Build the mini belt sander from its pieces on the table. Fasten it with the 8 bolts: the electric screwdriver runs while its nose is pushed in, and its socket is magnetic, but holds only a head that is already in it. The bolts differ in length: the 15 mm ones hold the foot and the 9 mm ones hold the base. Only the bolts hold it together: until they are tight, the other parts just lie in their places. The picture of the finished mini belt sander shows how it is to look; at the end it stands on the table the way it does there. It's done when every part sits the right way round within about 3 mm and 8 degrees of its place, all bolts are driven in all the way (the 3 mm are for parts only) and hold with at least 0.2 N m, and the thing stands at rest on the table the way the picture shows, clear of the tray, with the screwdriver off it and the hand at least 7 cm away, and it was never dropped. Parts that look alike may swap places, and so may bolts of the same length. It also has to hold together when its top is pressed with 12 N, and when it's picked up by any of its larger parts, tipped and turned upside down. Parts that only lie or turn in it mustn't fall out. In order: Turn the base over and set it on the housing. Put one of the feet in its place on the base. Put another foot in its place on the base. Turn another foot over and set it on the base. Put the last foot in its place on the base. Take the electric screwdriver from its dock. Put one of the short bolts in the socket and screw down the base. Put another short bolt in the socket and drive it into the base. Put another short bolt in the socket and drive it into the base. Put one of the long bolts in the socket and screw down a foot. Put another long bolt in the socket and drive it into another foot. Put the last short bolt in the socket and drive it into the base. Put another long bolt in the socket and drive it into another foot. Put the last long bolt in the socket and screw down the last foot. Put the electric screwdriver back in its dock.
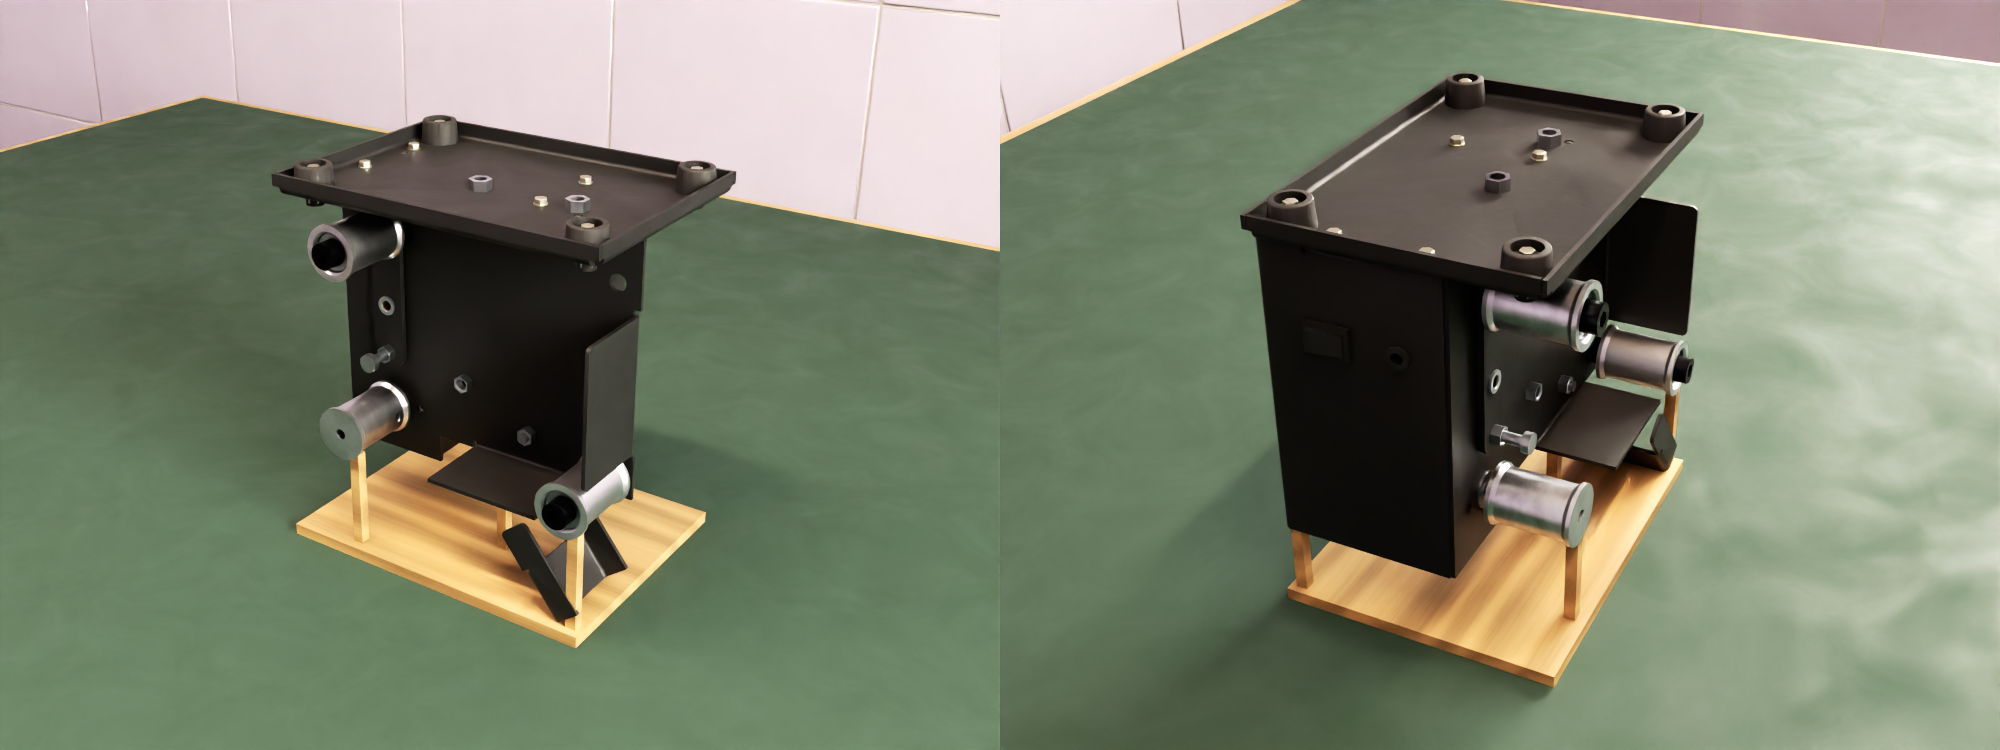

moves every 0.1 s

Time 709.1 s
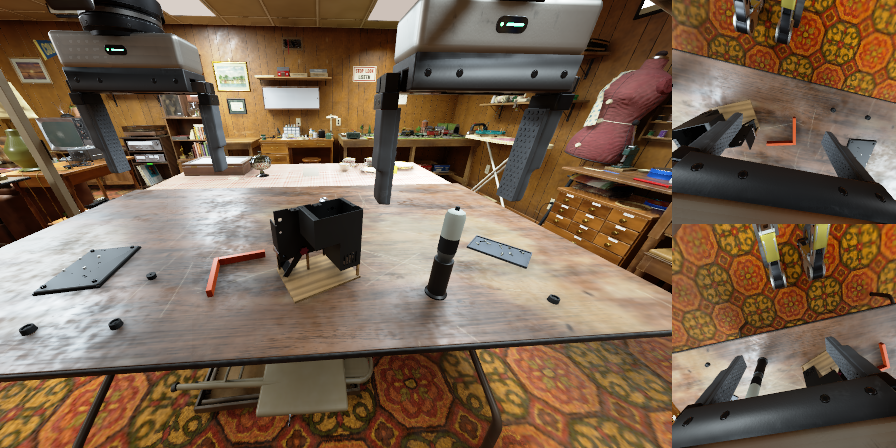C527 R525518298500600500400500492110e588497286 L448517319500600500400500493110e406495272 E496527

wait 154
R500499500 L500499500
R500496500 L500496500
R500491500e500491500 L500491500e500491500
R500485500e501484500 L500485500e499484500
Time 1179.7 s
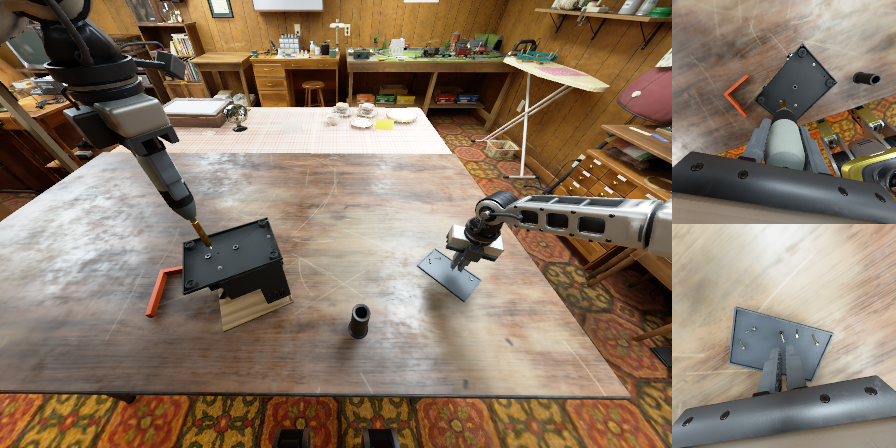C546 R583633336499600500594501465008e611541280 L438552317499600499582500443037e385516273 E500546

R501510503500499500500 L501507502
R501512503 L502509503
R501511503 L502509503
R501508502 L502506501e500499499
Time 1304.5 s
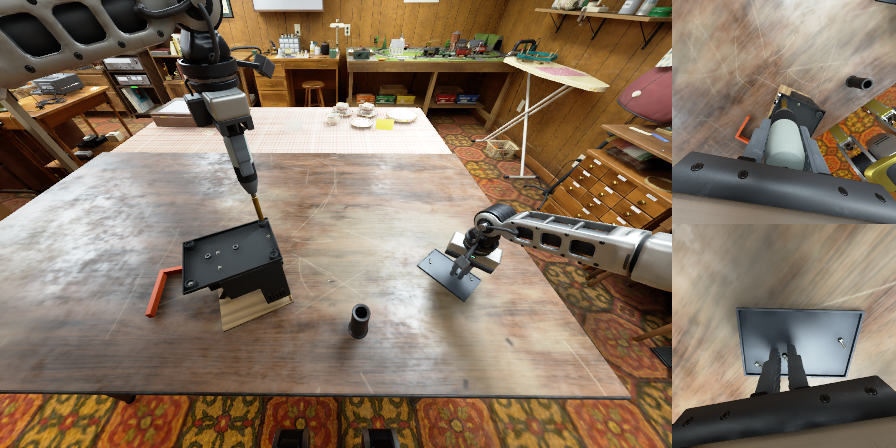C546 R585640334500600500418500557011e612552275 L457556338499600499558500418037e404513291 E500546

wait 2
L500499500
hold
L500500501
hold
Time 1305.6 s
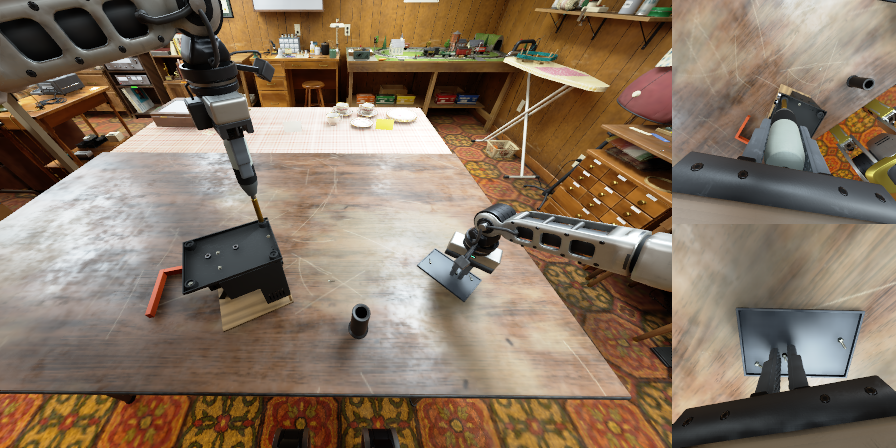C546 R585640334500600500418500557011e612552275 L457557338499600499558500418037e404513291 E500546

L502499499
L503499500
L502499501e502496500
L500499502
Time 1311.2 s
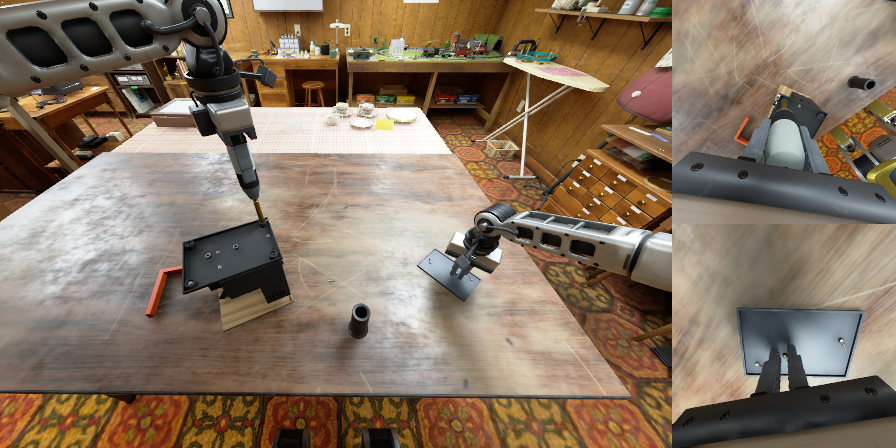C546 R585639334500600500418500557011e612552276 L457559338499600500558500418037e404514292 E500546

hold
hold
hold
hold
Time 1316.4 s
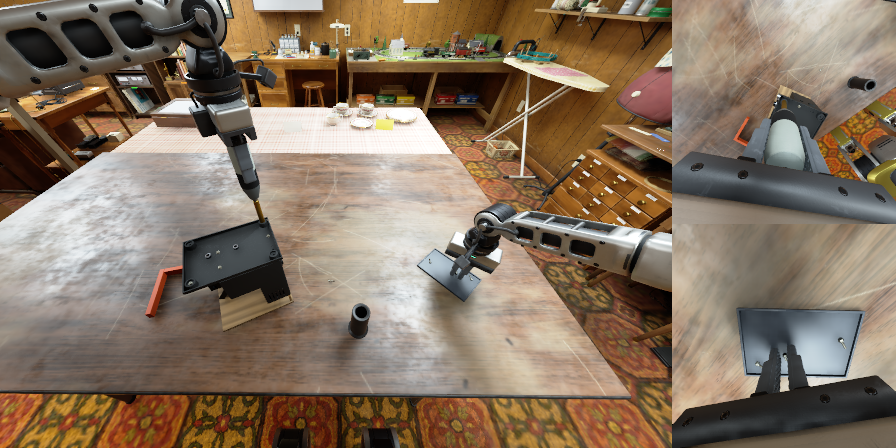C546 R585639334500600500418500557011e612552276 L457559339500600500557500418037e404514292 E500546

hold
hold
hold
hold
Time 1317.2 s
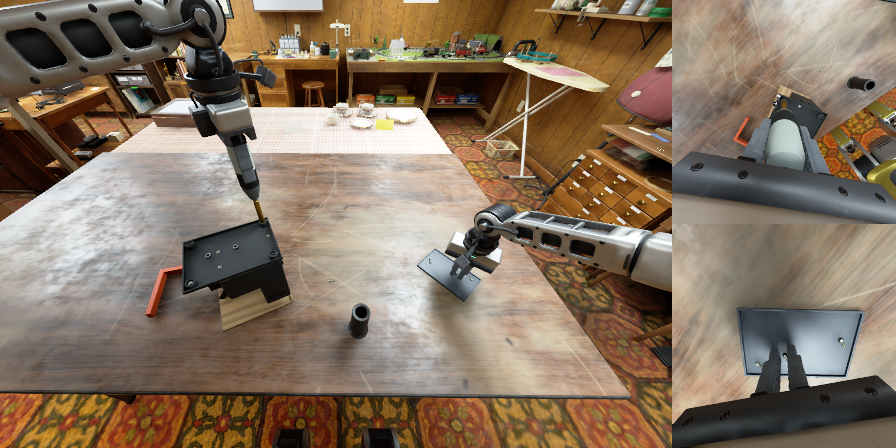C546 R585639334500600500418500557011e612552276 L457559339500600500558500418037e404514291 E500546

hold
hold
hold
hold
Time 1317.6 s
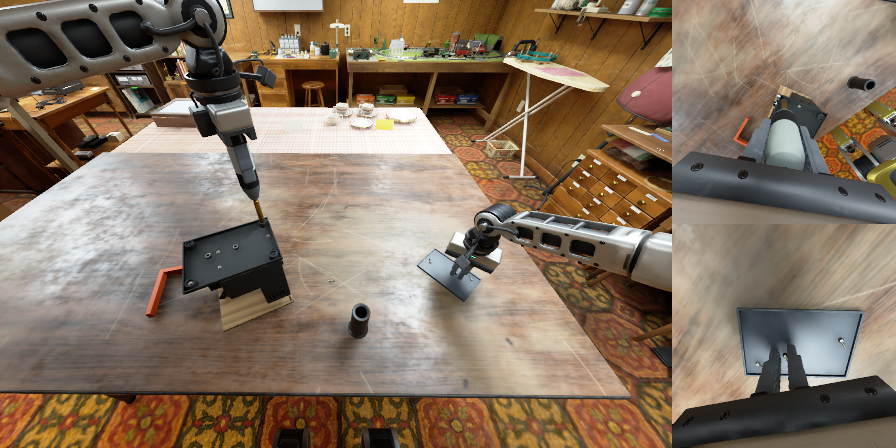C546 R585639334500600500418500557011e612552276 L457559339500600500558500418037e404514292 E500546

hold
hold
hold
hold
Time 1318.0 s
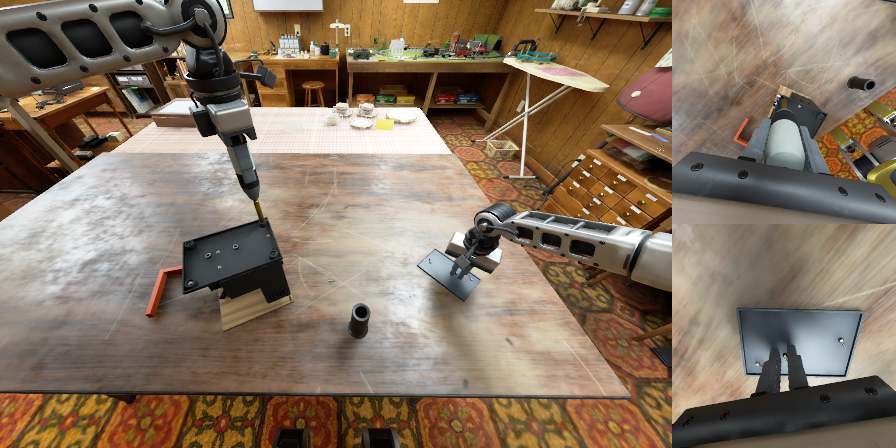C546 R585639334500600500418500557011e612552276 L457559339500600500558500418037e404514292 E500546

hold
hold
hold
hold
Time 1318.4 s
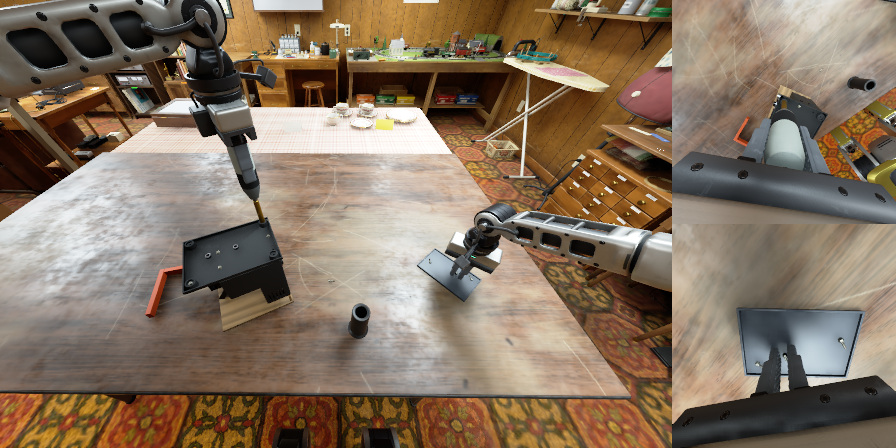C546 R585639334500600500418500557011e612552276 L457559339500600500558500418037e404514292 E500546

hold
hold
hold
hold
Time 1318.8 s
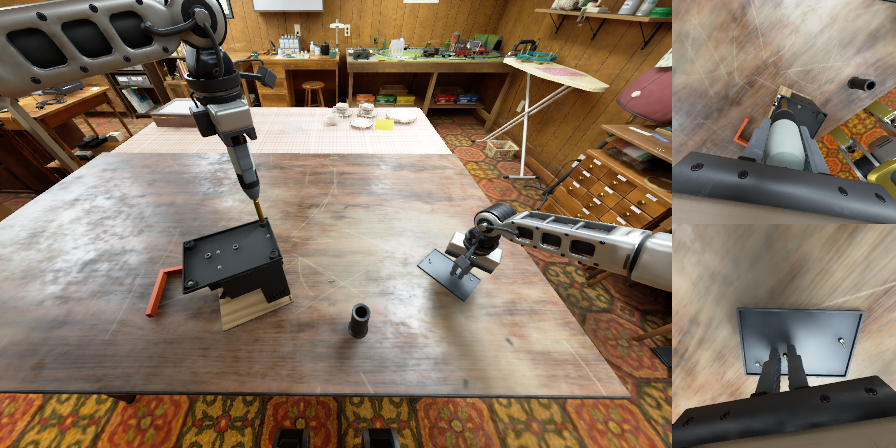C546 R585639334500600500418500557011e612552276 L457559339500600500558500418037e404514291 E500546

hold
hold
hold
hold
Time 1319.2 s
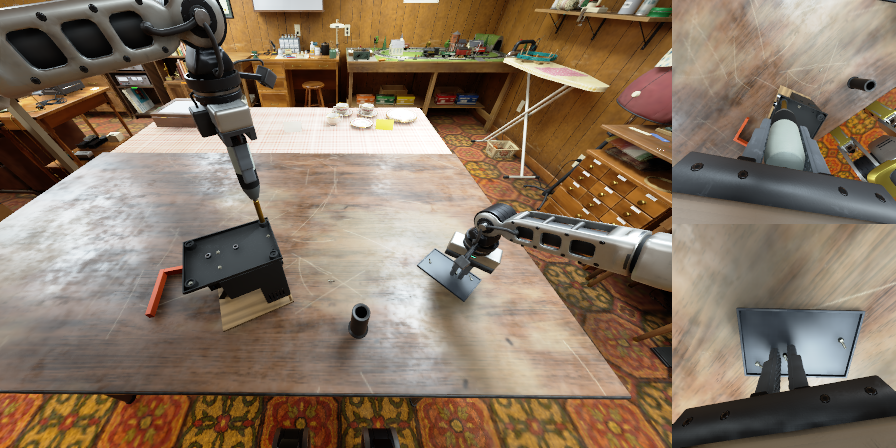C546 R585639334500600500418500557011e612552276 L457559339500600500558500418037e404514291 E500546

hold
hold
hold
hold
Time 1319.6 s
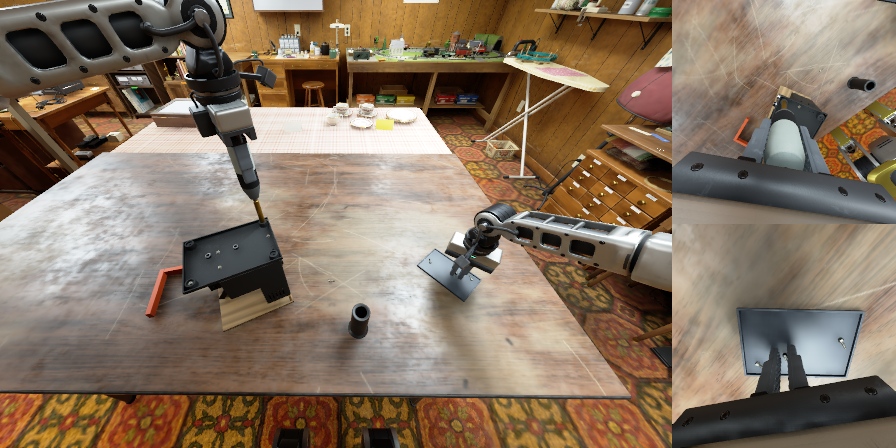C546 R585639334500600500418500557011e612552276 L457559339500600500558500418037e404514291 E500546

hold
hold
hold
hold
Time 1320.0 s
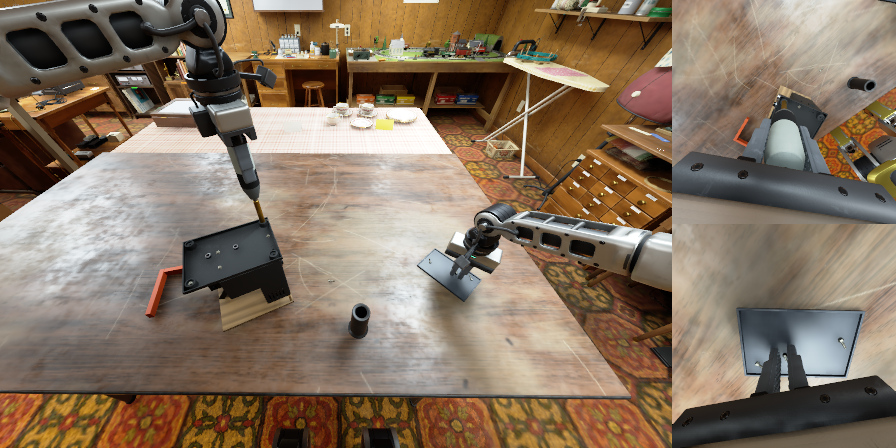C546 R585639334500600500418500557011e612552276 L457559339500600500558500418037e404514291 E500546

hold
hold
hold
hold
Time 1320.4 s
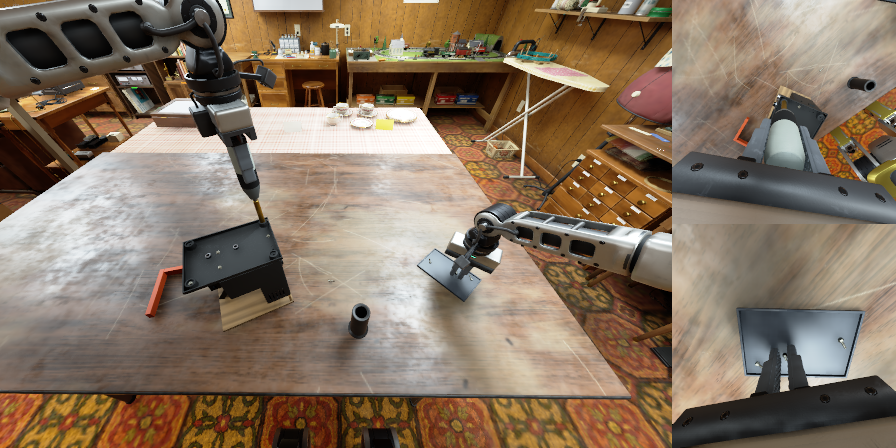C546 R585639334500600500418500557011e612552276 L457559339500600500558500418037e404514291 E500546

hold
hold
hold
hold
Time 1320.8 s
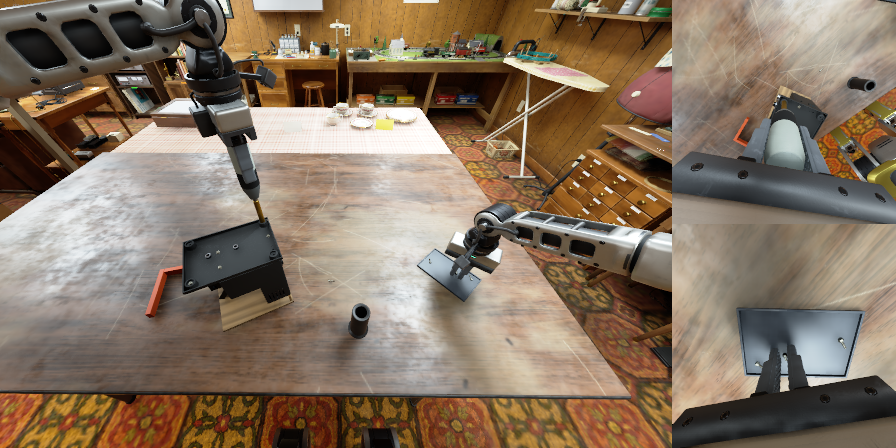C546 R585639334500600500418500557011e612552276 L457559339500600500558500418037e404514291 E500546

hold
hold
L499506500
hold
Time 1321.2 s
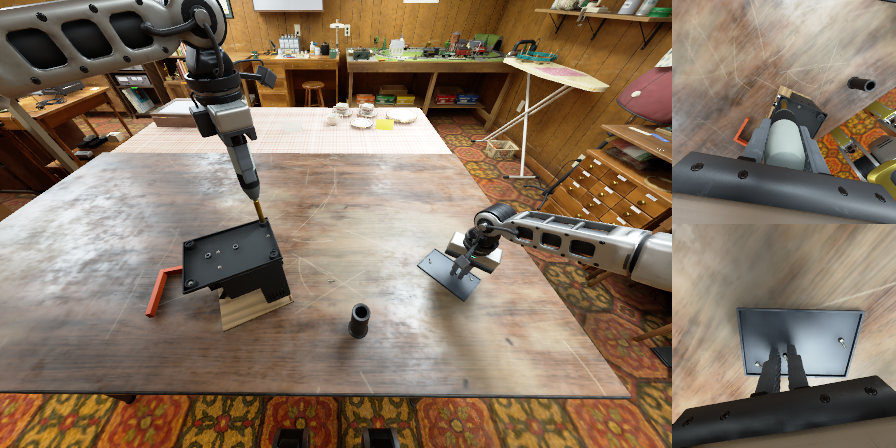C546 R585639334500600500418500557011e612552276 L457559339500600500558500418037e404514291 E500546

hold
hold
hold
hold
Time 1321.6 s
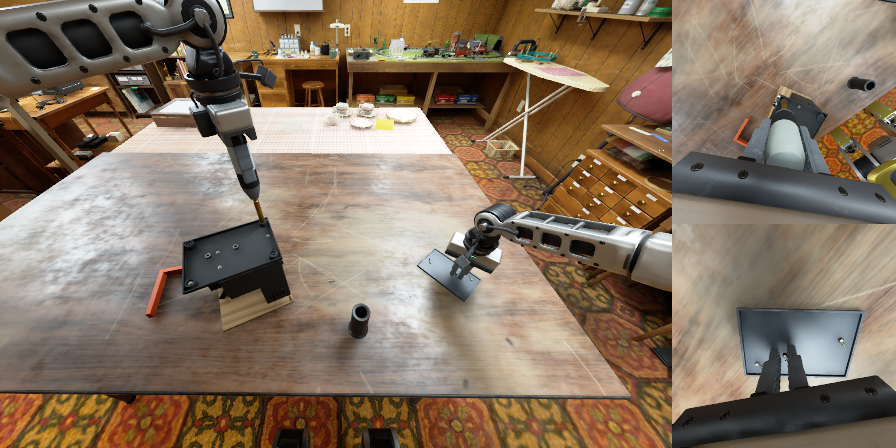C546 R585639334500600500418500557011e612552276 L457559339500600500558500418037e404514291 E500546

hold
hold
hold
hold
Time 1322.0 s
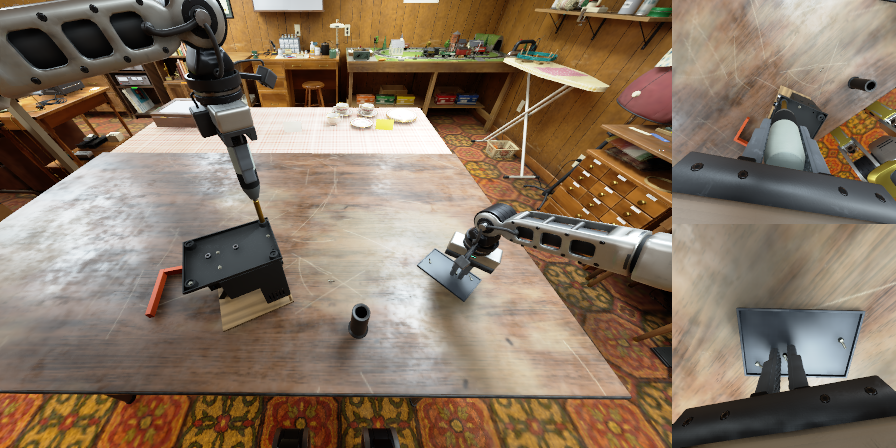C546 R585639334500600500418500557011e612552276 L457560339500600500558500418037e404514291 E500546

hold
hold
L499502500
L499497500
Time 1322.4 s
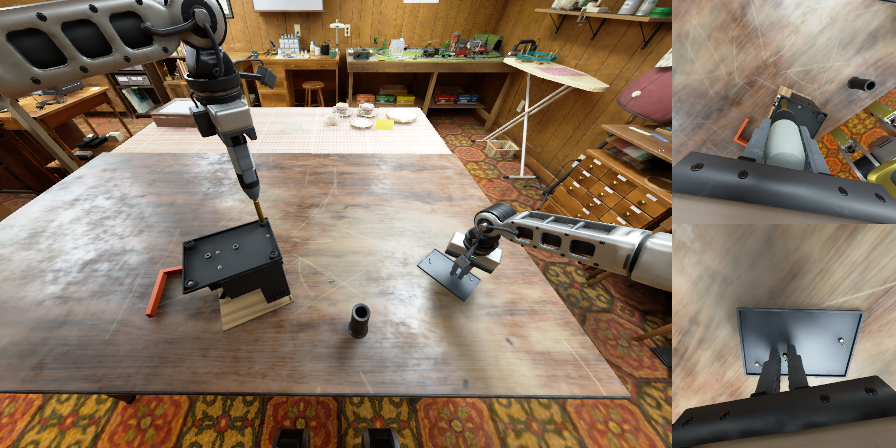C546 R585639334500600500418500557011e612552276 L457559339500600500558500418037e404514291 E500546

L500493500
L500490499
L500490499
hold
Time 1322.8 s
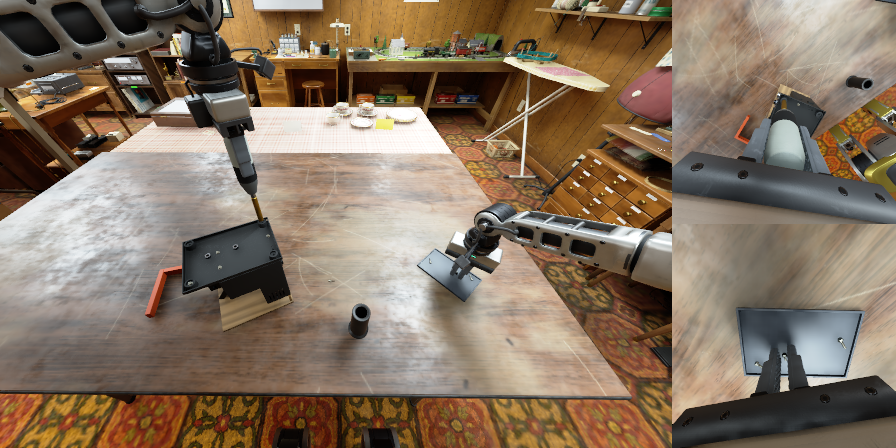C546 R585639334500600500418500557011e612552275 L457556338499600499558500418037e404512291 E500546

L500499500
hold
hold
hold
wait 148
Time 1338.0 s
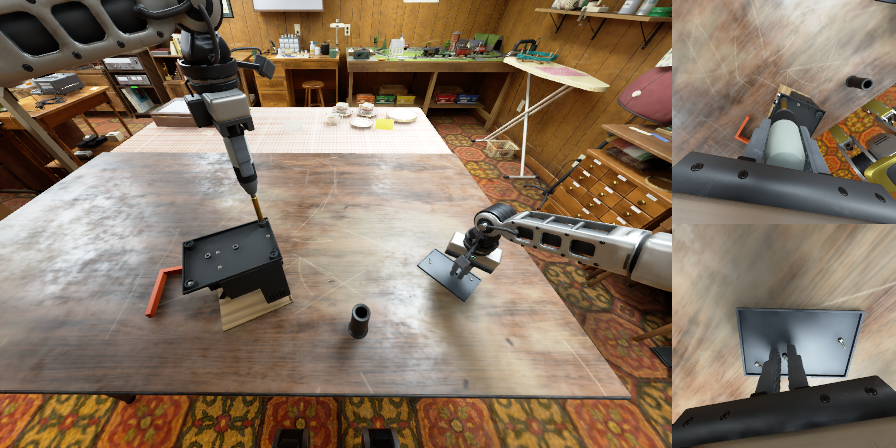C546 R585640334500600500418500557011e612552275 L457556338499600499558500418037e404512291 E500546

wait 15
R500499500
R500495500
R499489500500501500500
R492482500500505499500
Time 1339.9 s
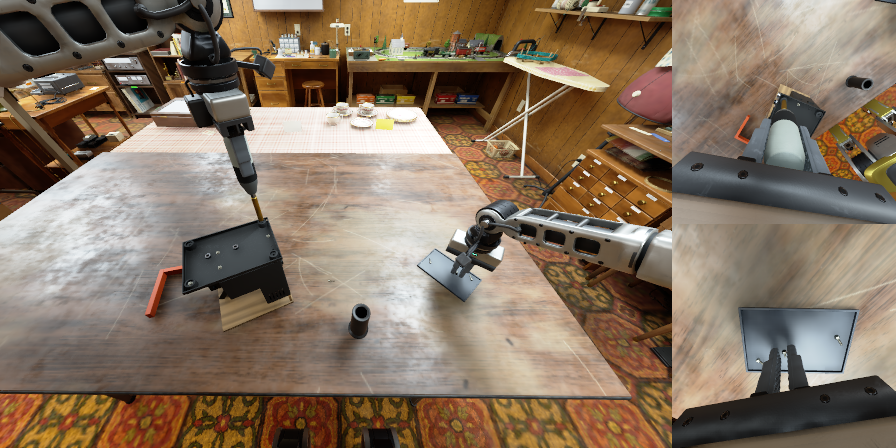C546 R585636334501600500419500558011e612551275 L457556338499600499558500418037e404512291 E500546

R483477500499511498500
R468480500498515498500
R456486500498516499500
R450492499498516499500
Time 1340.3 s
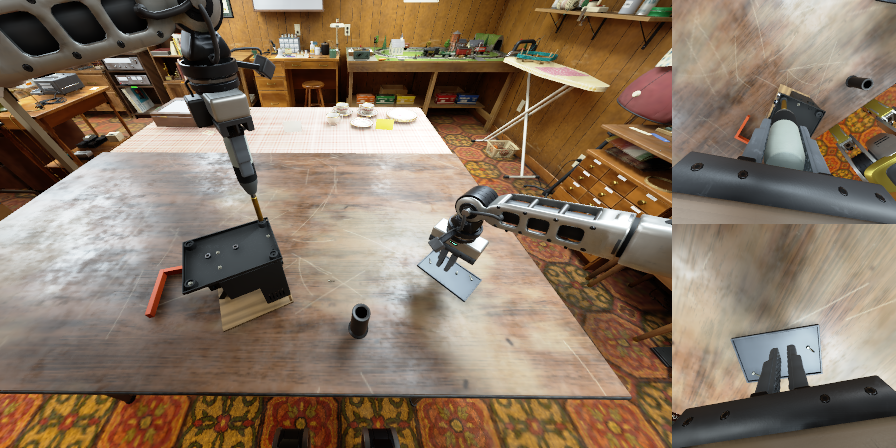C546 R570629334503600498433504574011e609549279 L457556338499600499558500418037e404512291 E500546

R449494499498516500500
R448495498498515501500
R449496497498514502500
R449495496499514502500
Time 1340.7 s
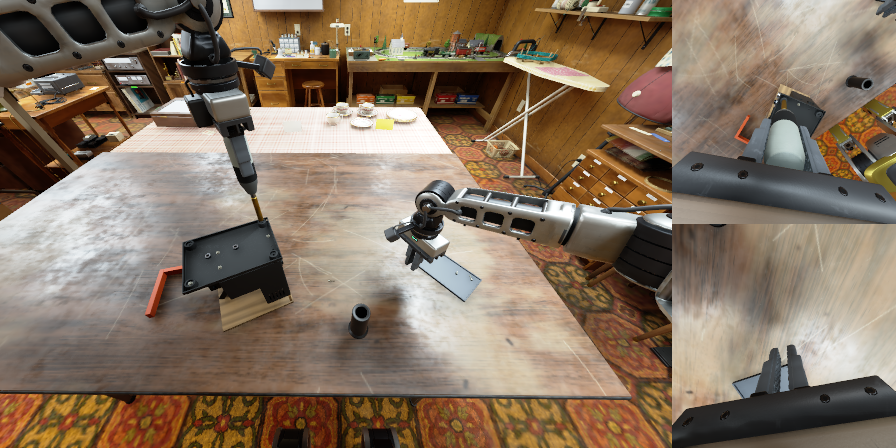C546 R550627333501600494449505586011e599552288 L457556338499600499558500418037e404512291 E500546

R449494496500514502500
R449493496500514502500
R449493496500514502500
R449494496501515501500
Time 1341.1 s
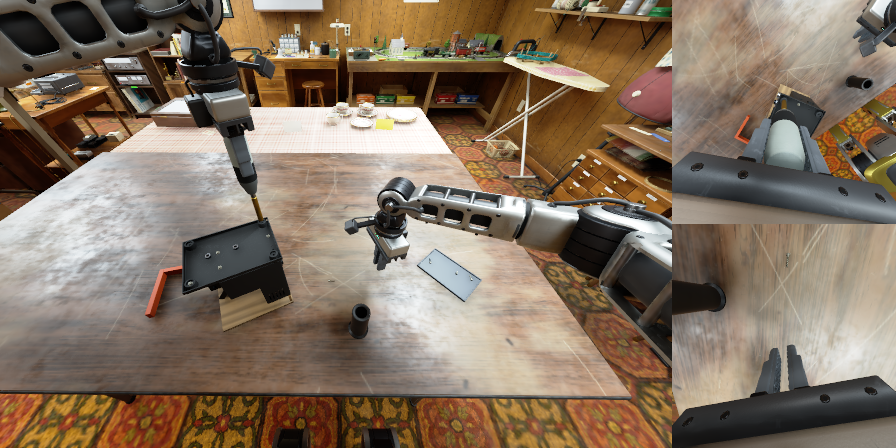C546 R525624331497600494471504596011e587555294 L457556338499600499558500418037e404512291 E500546

R449495496502517500500
R450499496502518499500
R452504496502519498500
R464513496503518497500
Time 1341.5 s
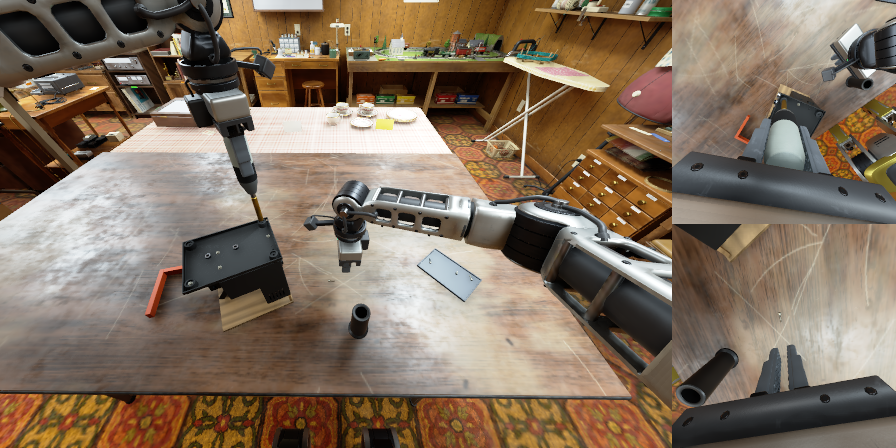C546 R504624329498600498498502600011e571558299 L457556338499600499558500418037e405512291 E500546

R477521497503515497500
R489521499501509499500
R497515500
R501508500
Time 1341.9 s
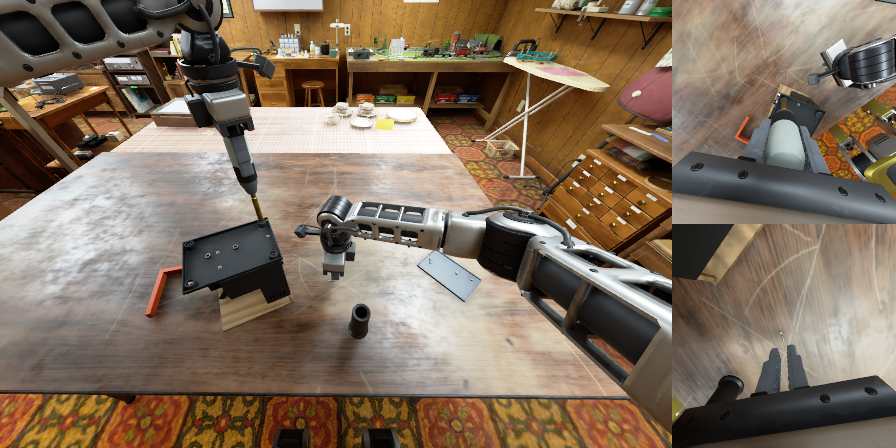C546 R500632329500600499509501600011e563562298 L457556338499600499558500418037e404512291 E500546

hold
hold
R500500500
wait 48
R500501500
R499505500
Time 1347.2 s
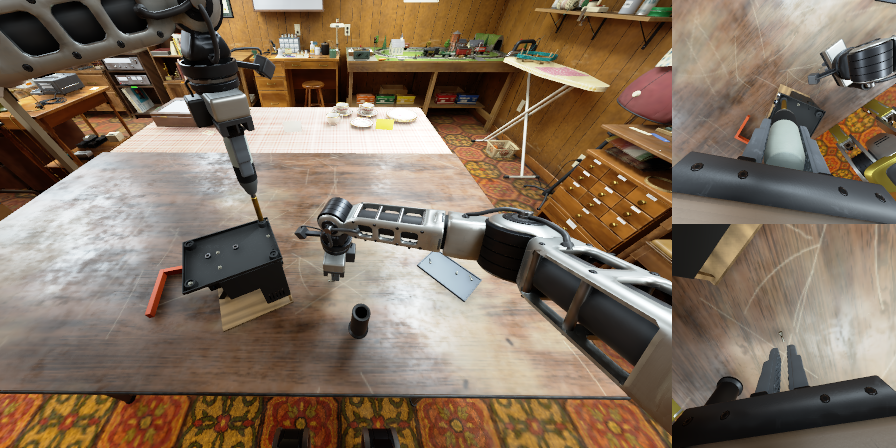C546 R499633329500600500509500600011e563562298 L457556338499600499558500418037e404512291 E500546

R498509500500499500500
R497512500500498500500
R497512500500497500500
R498510500
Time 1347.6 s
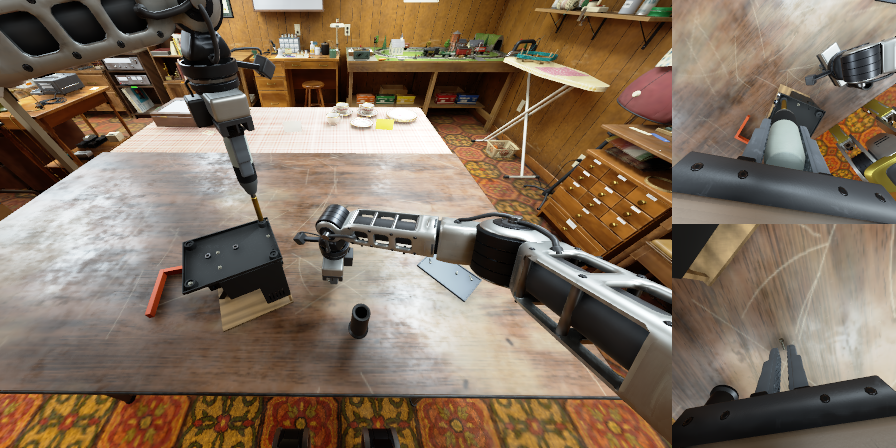C546 R498638329500600499506501600011e561564298 L457556338499600499558500418037e404512291 E500546

R499507500
R500505500
R500504500
R500504500
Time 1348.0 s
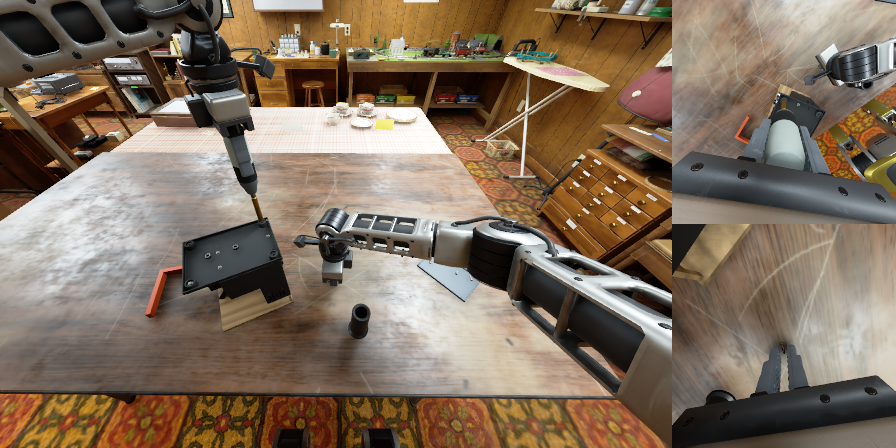C546 R498640329500600499506501600011e560565297 L457556338499600499558500418037e404512291 E500546

R500504500
hold
hold
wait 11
R500502500500500500490
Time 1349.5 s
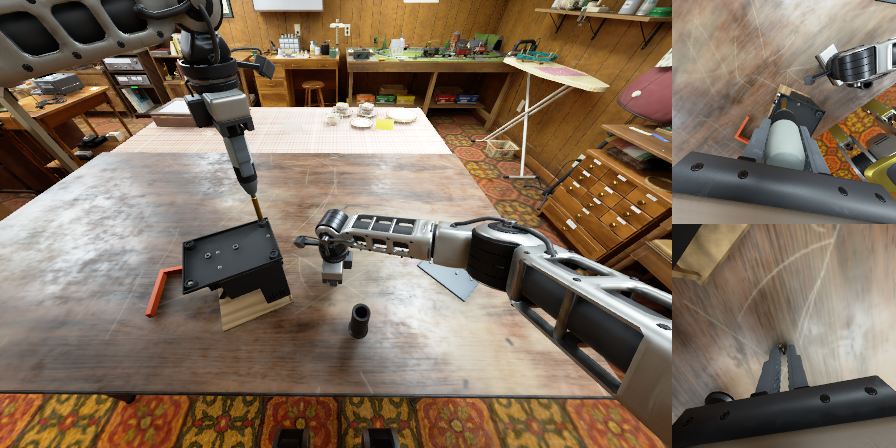C546 R498640329500600500506500600011e560565297 L457556338499600499558500418037e404512291 E500546

R500501500
hold
hold
hold
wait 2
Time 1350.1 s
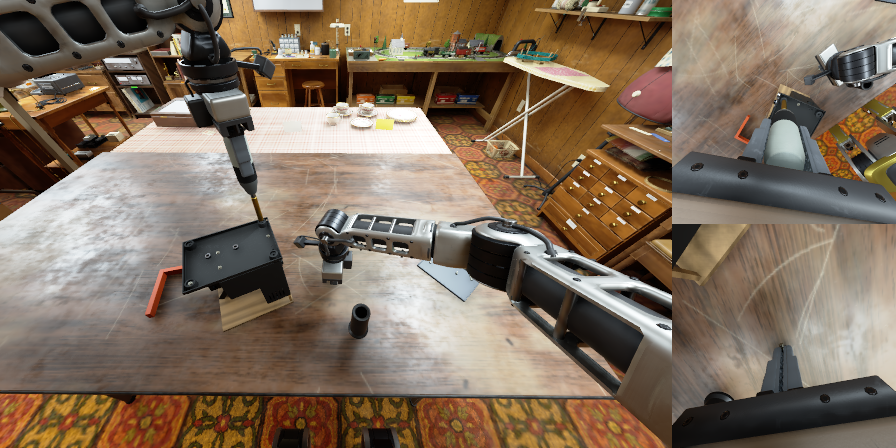C546 R498640329500600500506500600002e560565297 L457556338499600499558500418037e404512291 E500546

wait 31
R500500499
R500496499 L500495500
R501490499 L500488500
R501480500500500504500 L503480499500497500500
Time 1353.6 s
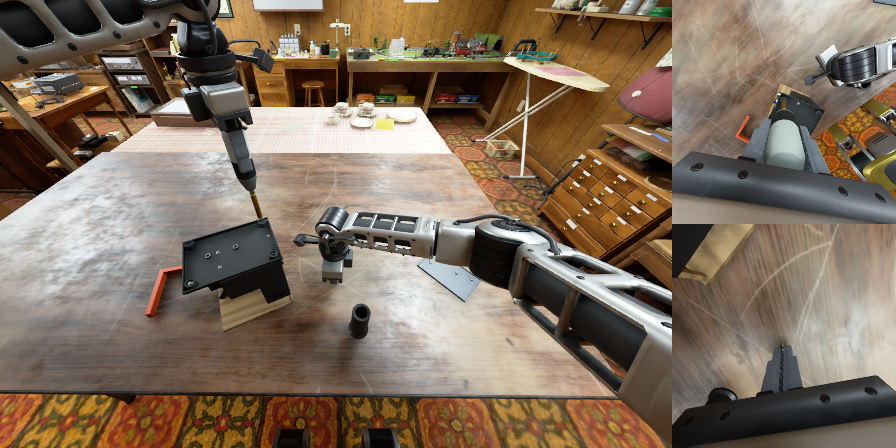C546 R498637329499600500506500600002e561565297 L457553338500600499558500419037e405511291 E500546

R500472501501500509500 L507474496501492499500
R502469501500499519500 L520479489501483499500
R504468501500498528500 L534490481500474499500
R508467502499498533500 L544496476499469499500
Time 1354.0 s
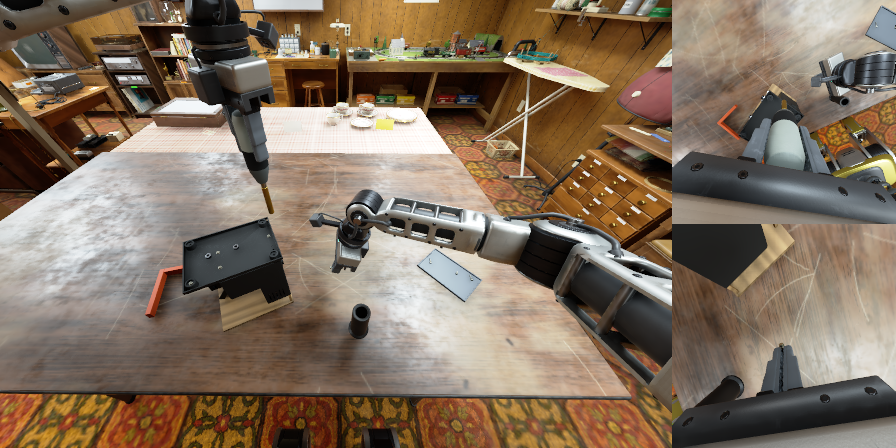C546 R500624329468595500504501600002e577562295 L468546333501600500579499439037e409507292 E500546

R508467502499498534500 L546497475499467499500e521486506
R508465502499498535500 L546498474499467500500
R509463501499498535500 L546499475499468500500
R510462500500498535500 L542503484500472501500
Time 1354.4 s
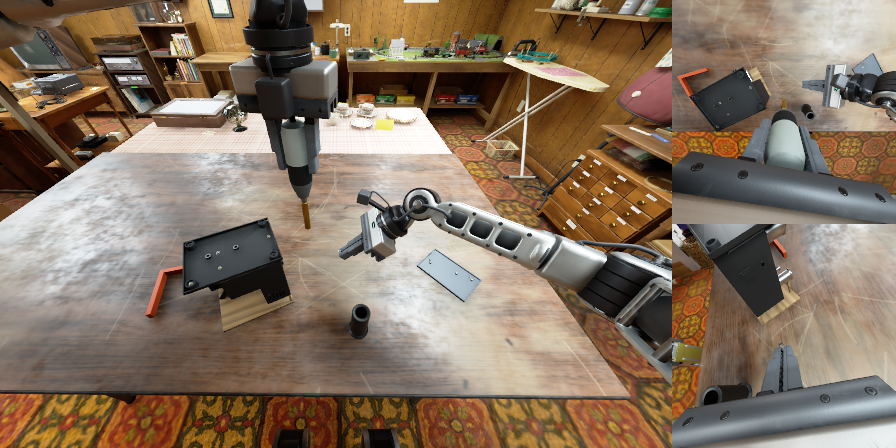C546 R504608330426567497499504600002e595566283 L488546322501600500598499482037e420501295 E500546

R510460499501499535500 L535507495500477501500
R507460499501500535500 L524508504500485501500
R504462498501501534500 L513506509
R496471498502501527500 L505503507500499500500
